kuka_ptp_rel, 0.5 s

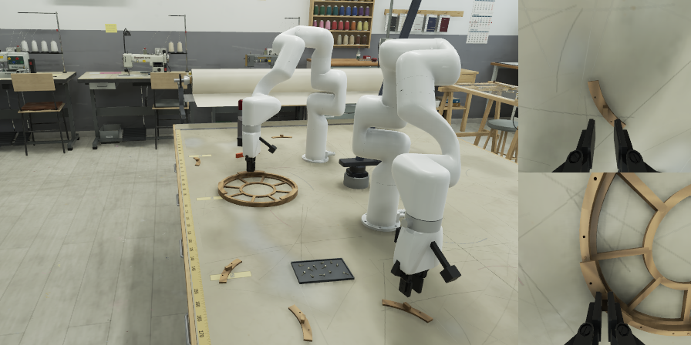R joints 52 5 -24 146 4 30 -126, 407 -152 52, 0 0 -100, 50 86 0, 7. L joints -56 10 -15 134 4 37 30, 208 748 75, 0 0 -100, 97 23 0, 25. Camera 728 1462 645, -20 -91 -35, -98 21 2

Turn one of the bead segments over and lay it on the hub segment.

R: PTP_REL {A1 1.96, A2 0.72, A3 -1.59, A4 -0.03, A5 0.94, A6 -0.53, A7 -0.43}
R: GRIP(0.0)
